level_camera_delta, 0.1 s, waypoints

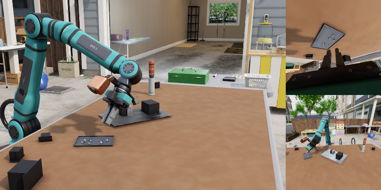R -144 392 1128, -42 78 -47, 74 -1 -67, 14. Camera 475, 0 25 97, 100 0 0

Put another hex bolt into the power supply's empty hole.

R493524479499507502500
